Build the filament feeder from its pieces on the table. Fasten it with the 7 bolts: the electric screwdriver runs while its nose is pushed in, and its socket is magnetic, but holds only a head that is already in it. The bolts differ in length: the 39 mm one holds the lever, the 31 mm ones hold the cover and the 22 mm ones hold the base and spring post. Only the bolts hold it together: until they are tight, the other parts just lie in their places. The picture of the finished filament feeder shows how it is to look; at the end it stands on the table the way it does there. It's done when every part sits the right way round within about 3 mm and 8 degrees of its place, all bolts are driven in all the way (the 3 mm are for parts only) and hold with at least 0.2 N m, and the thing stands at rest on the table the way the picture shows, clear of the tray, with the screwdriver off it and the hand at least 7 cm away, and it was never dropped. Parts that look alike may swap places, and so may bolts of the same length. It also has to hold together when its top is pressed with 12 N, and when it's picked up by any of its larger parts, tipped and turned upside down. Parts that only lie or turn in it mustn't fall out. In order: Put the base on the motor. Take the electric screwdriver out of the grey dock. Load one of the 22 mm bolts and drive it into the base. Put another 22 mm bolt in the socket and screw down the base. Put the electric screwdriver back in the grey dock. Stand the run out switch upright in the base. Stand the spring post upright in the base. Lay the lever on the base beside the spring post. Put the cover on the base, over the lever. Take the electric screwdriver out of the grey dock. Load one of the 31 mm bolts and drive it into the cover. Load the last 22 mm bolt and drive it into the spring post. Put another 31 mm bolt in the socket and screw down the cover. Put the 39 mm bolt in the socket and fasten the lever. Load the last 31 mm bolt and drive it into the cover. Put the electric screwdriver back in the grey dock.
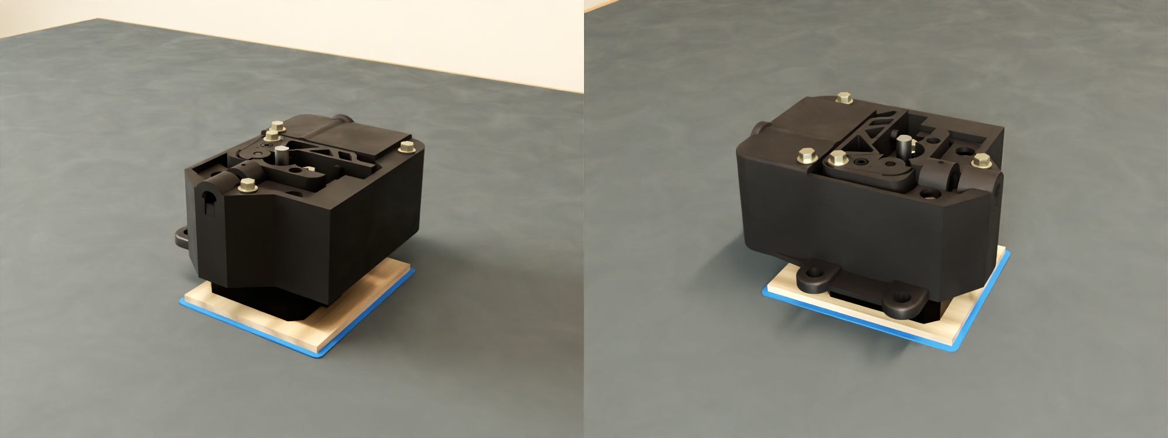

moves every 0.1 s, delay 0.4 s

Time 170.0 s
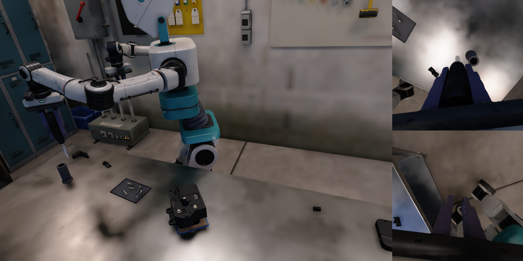C529 R388620578500600500580500560018e392571652 L350616467500600500403500474033e415566437

hold
hold
hold
hold
hold
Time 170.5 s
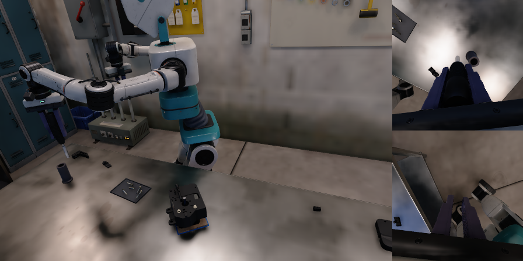C529 R388620578500600500580500560018e392571652 L350616467500600500404500474033e415566437

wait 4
L496497501
L491495503
L483502506
L476511508
L474520509499500501500
L476524508
L484520506
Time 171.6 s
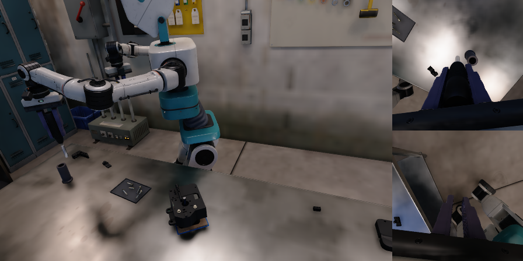C529 R388620578500600500580500560018e392571652 L348615468500600500404501474033e414566439

L492513503
L498506501
hold
hold
hold
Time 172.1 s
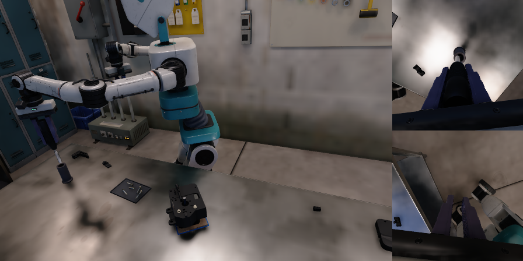C529 R388620578500600500580500560018e392571652 L336626471501600499404500474033e406569449

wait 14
L500500501
L499504501
L499509502
L500519502
L501527502
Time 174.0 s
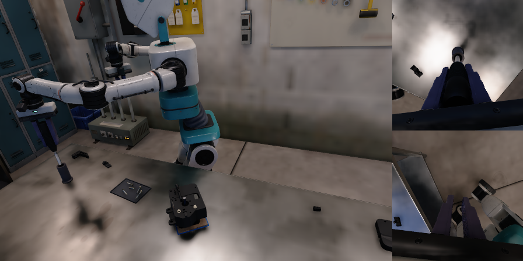C529 R388620578500600500580500560018e392571652 L335627471500600499404500474033e405570449

L501530501
L501530500
L500524499
L499516499
L500511500
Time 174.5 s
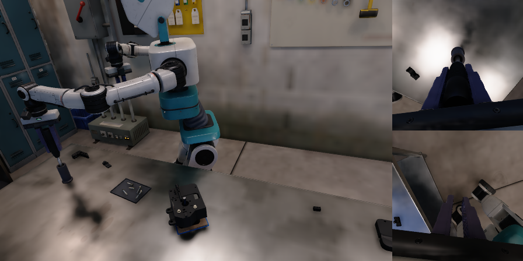C529 R388620578500600500580500560018e392571652 L335638473500600499403500474033e405574449

L501508501
L500506501
L501506501
hold
hold
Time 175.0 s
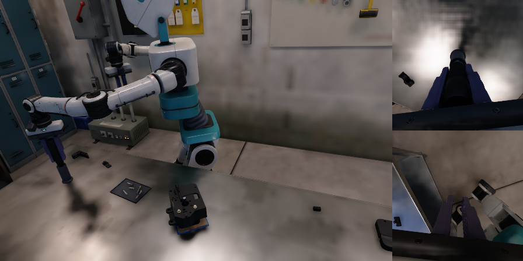C529 R388620578500600500580500560018e392571652 L335649472500600499403499474033e406579449

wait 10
L501505501501500499524
hold
hold
hold
hold
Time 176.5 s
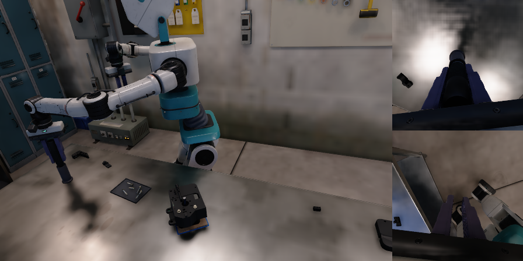C529 R388620578500600500580500560018e392571652 L335650472499600499403499474033e406580449

hold
hold
hold
hold
hold
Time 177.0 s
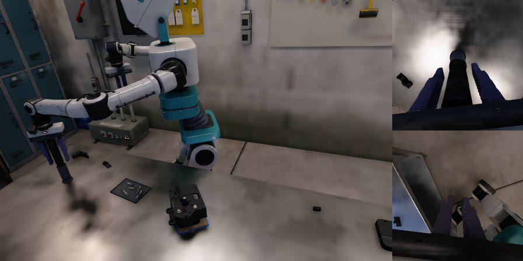C529 R388620578500600500580500560018e392571652 L335651472500600500403500474057e406581450

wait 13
L500498500
L500495500
L500488500
L500479501
L500471501
L500464500
L501460500
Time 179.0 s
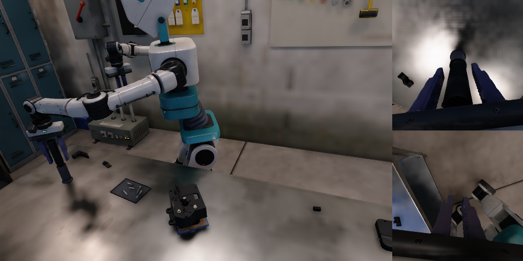C529 R388620578500600500580500560018e392571652 L335650472500600500403500474057e406580450

L500459500
L500461500
L500466500
L500473500
L500482499
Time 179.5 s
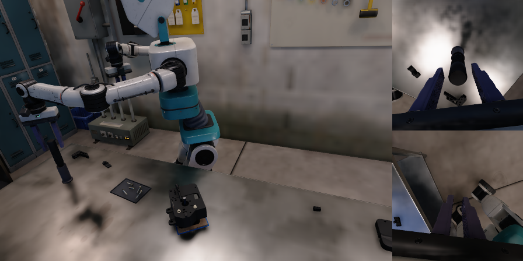C529 R388620578500600500580500560018e392571652 L335630473500600500404500474057e405572449

L500490500
L500496500
L499499500
hold
hold
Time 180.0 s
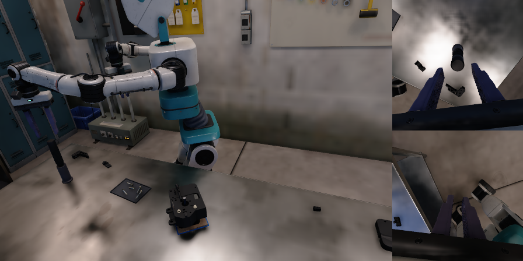C529 R388620578500600500580500560018e392571652 L335615472500600500404500474057e404564451

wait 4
R500500501 L500500501500501500500 B500500496
R501500504500501500500 L497500506500502500500 B500500485
R503500509500503500500 L492500516500503500500 B500500471
R506500515500505500500 L489500526499505500500 B500500457
R507500517500506500500 L489500530499505500500 B500500446
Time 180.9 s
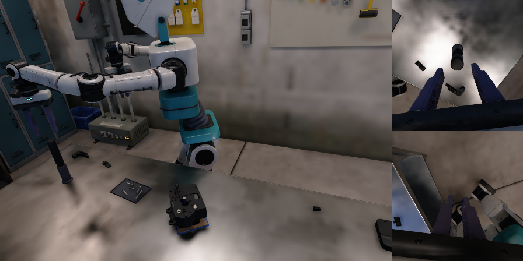C529 R388620578500600500580500560018e392571652 L334615473500600500403500474057e404564452

R508500516500505500500 L491499529500505500500 B500500438
R508500512500504500500 L493499524500505501500 B500500432
R506500509500504500500 L496500519500503501500 B500500429
R504500505 L498500512500502501500 B500500430
B500500433
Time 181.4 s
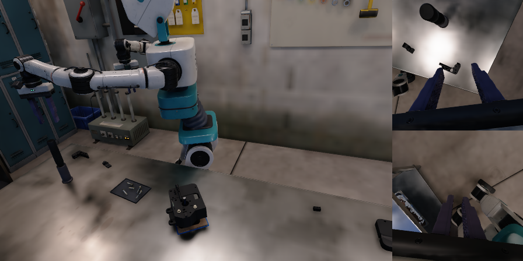C529 R396620597500600500591500541018e409571667 L320615507500600500400500496057e388563472

R499500498 L500500496 B500500440
R496500496500498500500 L500500489500498500500 B500500449
R492500493500496500500 L498500481500496500500 B500500461
R489500491500496499500 L497500475501495500500 B500500474
R487500489500495499500 L497500470501495500500 B500500488
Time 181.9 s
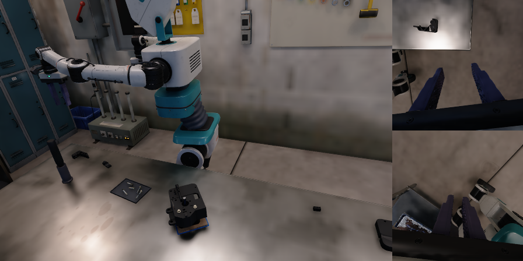C529 R414620620500600499599500511018e447571683 L314615557500600499404500528057e371562508

R486500488500494500500 L497500468500495500500
R488500490500495500500 L497500472500495499500
R492500494 L499501482500497499500
R496500498500499501500 L500501493
R499500499500499501500 L500500498500499500500
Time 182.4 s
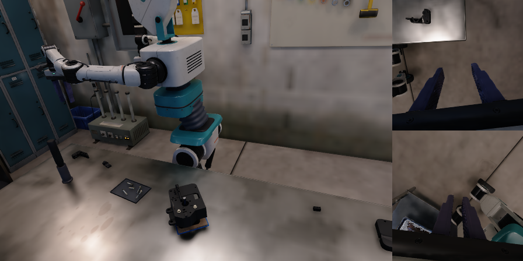C529 R416620622501600499600499508018e458571683 L314615562499600500405499530057e364563510

hold
hold
L500500500
hold
hold
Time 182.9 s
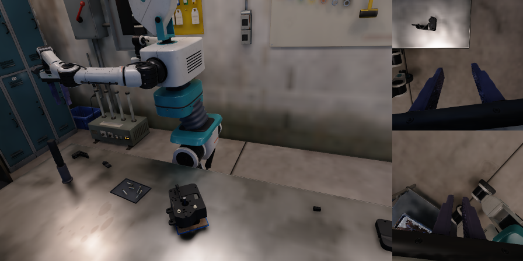C529 R413620619500600499599500512018e453571681 L314615555499600500403499526057e363564502

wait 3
B499500500
B491500500
B477500501
R501499498 L502498498 B463500502
L502498496 B452500502
B445500502
B443500503
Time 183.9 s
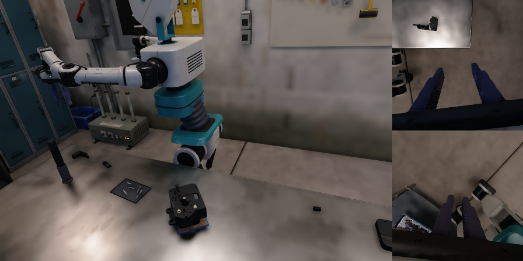C529 R415621618501600499599500512018e454571681 L315615554500600500403500526057e365564501

R500500500 L501499500 B446500503
B453500502
L499501501 B463500501
R499500501 B477500501
L499501502 B491500501
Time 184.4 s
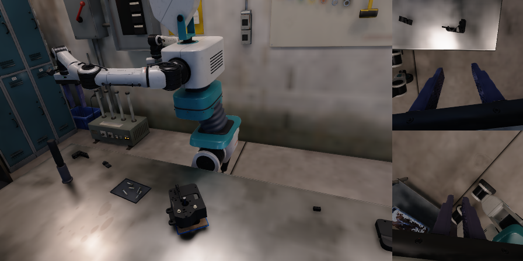C529 R441620605500600499599500513018e477571669 L342615540499600500403499525057e389564489

R499501502 L498502502
L498502502
L500500501
hold
hold
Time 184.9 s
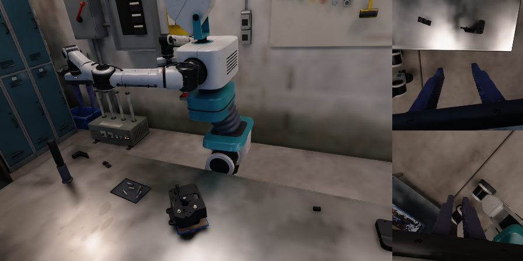C529 R454620599500600499599500513018e492571662 L355615534499600500403499524057e406564481

hold
hold
hold
hold
hold
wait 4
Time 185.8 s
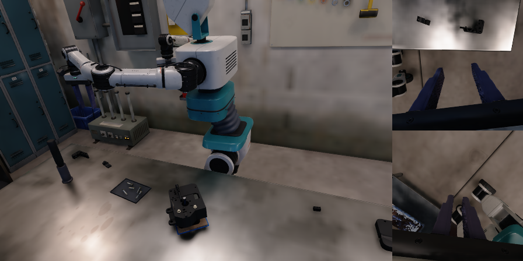C529 R453620600500600499599500513018e492571663 L355615534499600500403499524057e405564482

R499500499 L500500498 B500500504
R497500498500499500500 L500500494500499500500 B500500511
R495500495500498500500 L500500488500498500500 B500500518
R494500494500497500500 L500500484500497500500 B500500525
R494500493500497500500 L500500483500497500500 B500500531
R494500493500497500500 L501500484500497500500 B500500537
R494500493500497500500 L501500485500497500500 B500500543
R494500493500497500500 L502500485500498499500 B500500549
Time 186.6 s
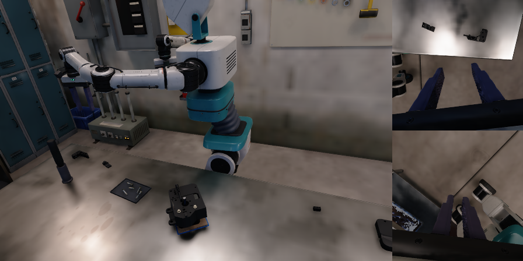C529 R449620596500600499598500520018e487571661 L355615524499600500402499518057e407564476

R495500493500498500500 L503500485500498499500 B500500554
R496500493500498501500 L503500486500497500500 B500500559
R496500494500498501500 L504500487500497500500 B500500564
R497499494500498500500 L505500488500498500500 B500500568
R498500494500498500500 L504500489500498500500 B500500571
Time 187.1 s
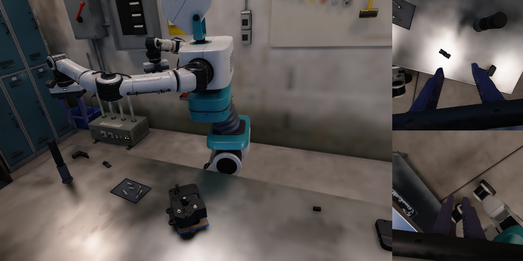C529 R438620579501600499591500541018e464571651 L361615489500600499400500497057e420565452

R499500495500498500500 L504500491 B500500574
R499500495500498500500 L505500493500499500500 B500500577
R499500495 L505500494500499500500 B500500580
R499500496500499500500 L504500495500498500500 B500500581
R500500498 L503500496 B500500582
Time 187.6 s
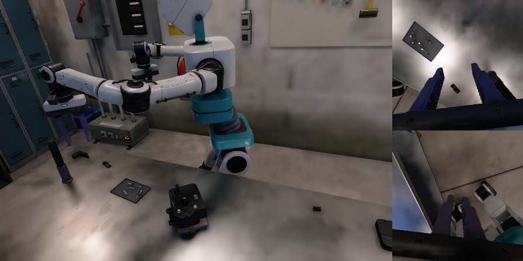C529 R428620553501600499575500566018e435571630 L382615444499600499406499467057e447565424

R500500499 L502499498 B500500582
L502499499 B500500582
B500500581
L500500501 B500500580
R500500501 L498500502 B500500578
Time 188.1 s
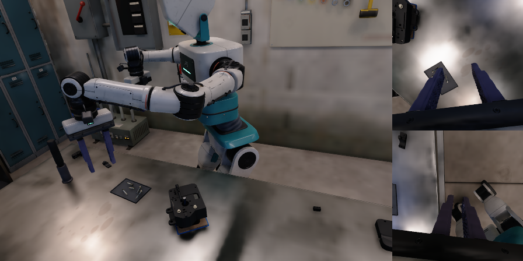C529 R426620526501600500552499585018e409571597 L415615408499600499420499440057e488566406

R500500502 L496500502 B500500576
R499500503 L495500502500501499500 B500500573
R498500504500501500500 L494500502 B500500569
R498500505500502500500 L492500502500502500500 B500500565
R498500505499502500500 L491500502 B500500561
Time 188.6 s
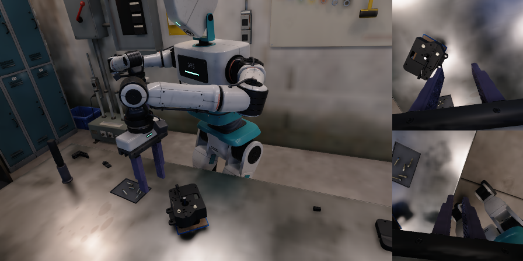C529 R434620495501600500520500598018e395571561 L464615381499600499445499417057e529566403

R497500505499502500500 L490500503500502500500 B500500556
R496500505500502500500 L489500503500502500500 B500500551
R496500505500502500500 L488500502500502500500 B500500546
R496500506500502500500 L487500501500502500500 B500500540
R495500506500503500500 L486499501500502500500 B500500534
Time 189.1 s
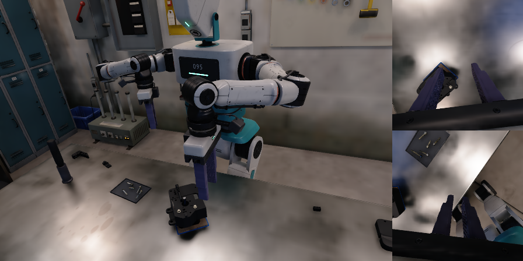C529 R446620477501600500497500600018e391571530 L500615372500600499465499406057e559565411

R494500507500503500500 L485499501500503500500 B500500527
R493500507500503500500 L484500500500503500500 B500500521
R493500507500503500500 L483500501500503500500 B500500514
R494500507500503500500 L483500501500503500500 B500500507
R494500507500503500500 L483500500499503500500
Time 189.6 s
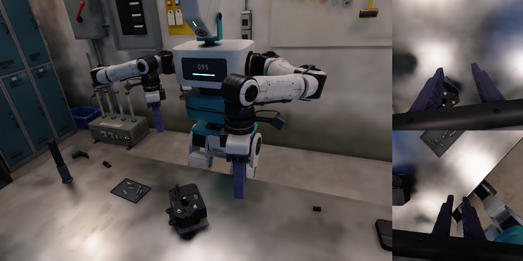C529 R453620469501600500486500599018e391572512 L519615371500600500476500403057e573565418

R494500506 L485500500
R496500504500501500500 L491500501500502500500
L496500501
R500500501
L499500500
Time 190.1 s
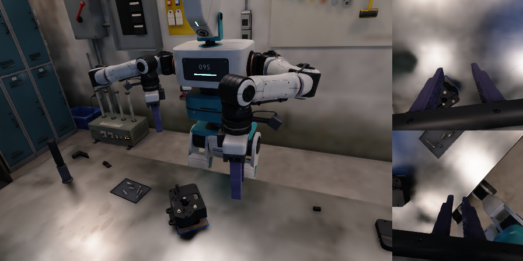C529 R451620471501600500488500599018e390572511 L516615371500600499474499403057e570564421

hold
hold
hold
hold
hold
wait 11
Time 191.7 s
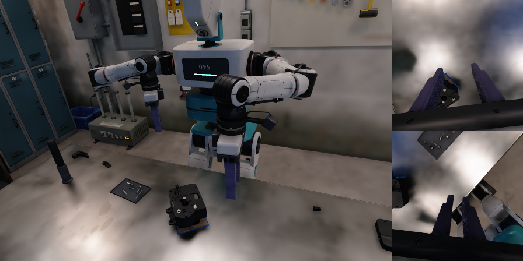C529 R451620472501600500489500599018e389572513 L514615371500600500473500404057e568564420

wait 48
L500499500
L502498501500502500500
L504495502500505500504
L509492503500509500500
L516492507500512500500
L528497512500514500500
L537503516500515500500
L542508517501514500500
L543511517501513500500
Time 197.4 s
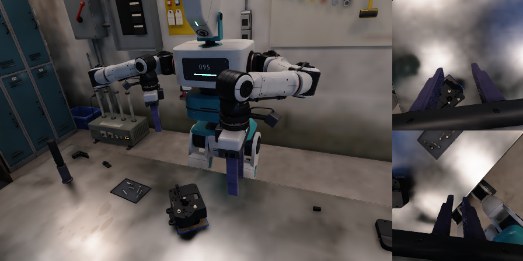C529 R451620472501600500489500599018e389572513 L517612373500600499463499407059e570563421

L543513517501512500500
L542514517501511500500
L542516516501511499500
L541518516501511499500
L540519516501510500500
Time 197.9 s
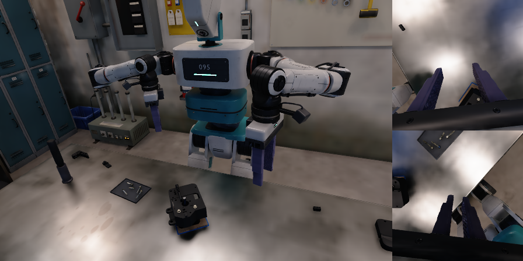C529 R451620472501600500489500599018e389572513 L538615382500600499440499420061e593567425

L540520515501510500500
L540521515501510500500
L540522515500510500500
L539523515500511499500
L538525515501512499500
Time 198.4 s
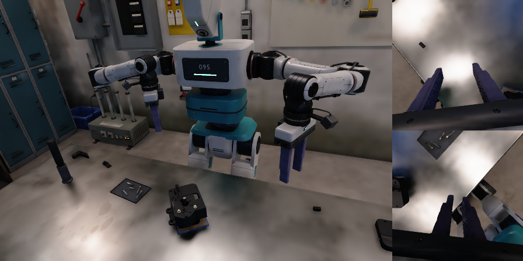C529 R451620472501600500489500599018e389572513 L560625392500600499425499434061e615571437

L535527515501513500500
L531527513500514500500
L524526510500513500500
L515522507500511500500
L508515504500508500500
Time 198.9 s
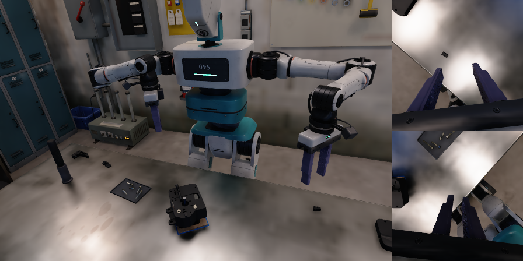C529 R451620472501600500489500599018e389572513 L582638401500600500412500452061e631573454

L503508502500504500500
hold
hold
hold
L500500500500501500500
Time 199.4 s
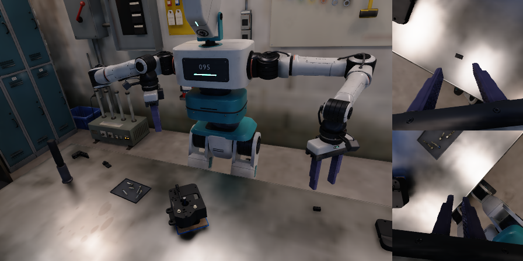C529 R451620472501600500489500599018e389572513 L591650405500600500404500472061e637572464

hold
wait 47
L500500499500499499500
L499499499500497499500
L498499498500494499500
L498498497499491499500
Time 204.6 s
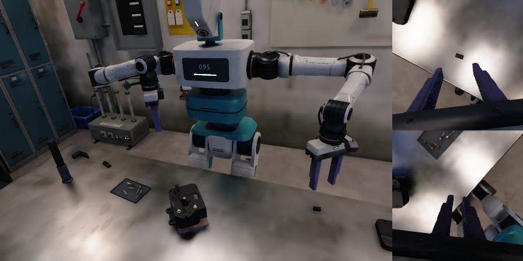C529 R451620472501600500489500599018e389572513 L591650405500600500404500473061e637572464

L498498496499488499500
L497497495499485499500
L495497494499483499500
L494497494498480499500
L493498494498477499500
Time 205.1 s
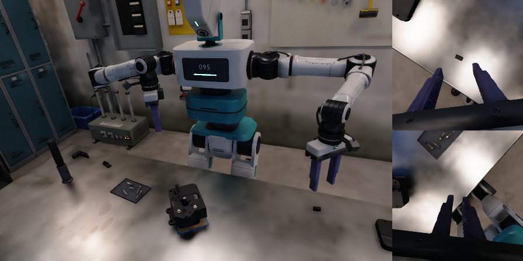C529 R451620472501600500489500599018e389572513 L590650404502600499407501464061e636572462

L492499495498476499500e495507492
L492499495498474499500
L491499495498471500500e495510493
Re500497501 L491500496498469501500e495511494
L492501497498468502500e496513496
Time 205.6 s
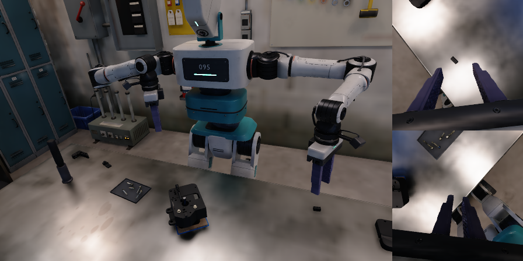C529 R451620472501600500489500599018e389572513 L587648401504600497429501430061e634573459

L493501497498467502500e496513498
Re499498500 L494503498499466502500e496514498
L496504499499465502500e496514500
Re499498500 L499507501499461502500e497517503
L501511501499456503500e498523505
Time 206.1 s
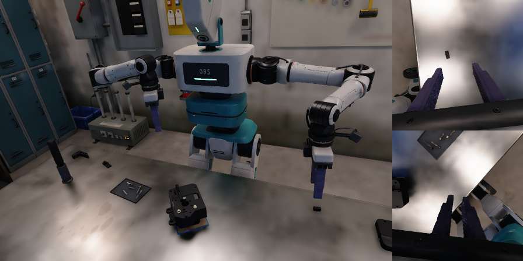C529 R451620472501600500489500599018e389572513 L583648399505600496479497402061e632579455

L504514502500454503500e499526507
L506509503501461502500e500519507
L506504502500467501500e500513506
L507505503500470501500e501512507
L508505503501472501500e501510507
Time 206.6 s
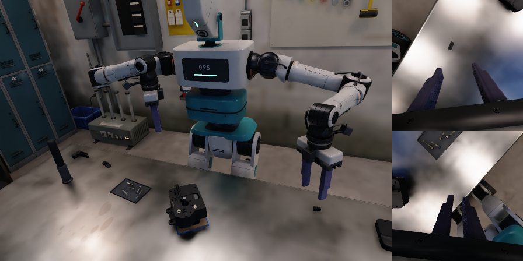C529 R451621472501600500489500599018e389572513 L581651399503600497544496410061e630586455

L509504503501475500500e501509507
L509503503501479500500e501508506
L507503503501482500500
L506503503501486500500e501505504
L505501502500490500500
